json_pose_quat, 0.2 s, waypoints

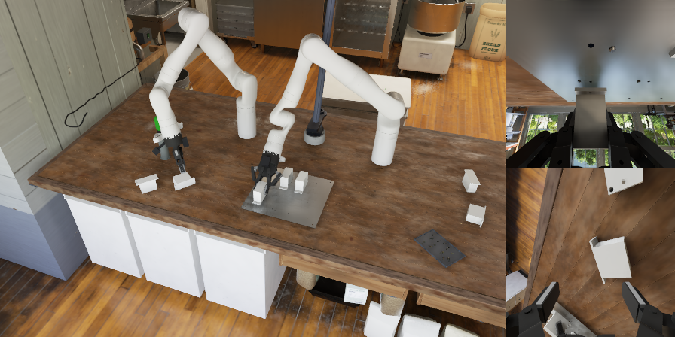R 513 -436 99, 22 32 -92, -80 -49 -36, 85. L 479 -97 55, 80 -2 -60, 2 100 0, 32. Camera 1689 368 1190, -72 -30 -62, -36 93 -3
{"right": {"position": [0.513, -0.436, 0.099], "rotation": [0.198, -0.862, 0.467, -0.020], "gripper": 0.085}, "left": {"position": [0.479, -0.097, 0.055], "rotation": [0.446, 0.012, 0.895, -0.003], "gripper": 0.032}}

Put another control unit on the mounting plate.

{"right": {"position": [0.512, -0.438, 0.097], "rotation": [0.190, -0.823, 0.535, -0.002]}, "left": {"gripper": 0.023}}
